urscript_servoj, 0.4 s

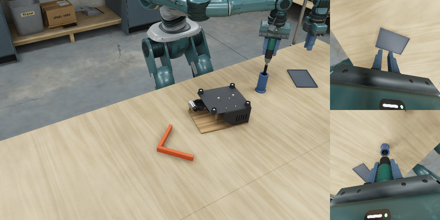R joints 90 -7 -84 57 -93 95 -70, 503 92 191, 0 1 -100, -71 -70 0, 30. L joints 84 57 -84 88 86 -91 95, 501 346 150, 0 0 -100, 90 -43 0, 16. Torso joints 361. Base. Camera 1260 -852 794, -67 40 -63, 51 86 0
servoj([1.5663, -0.1271, -1.4688, 0.9931, -1.6247, 1.6528, -1.2273]) # right
rq_move(185) # right
servoj([1.4574, 1.0024, -1.4640, 1.5352, 1.5089, -1.5829, 1.6619]) # left
rq_move(218) # left
set_torso([0.361])
set_base([0.000, 0.000, 0.0000])

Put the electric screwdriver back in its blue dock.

servoj([1.4916, -0.1244, -1.5175, 0.9986, -1.6674, 1.5800, -1.2254]) # right
rq_move(255) # right
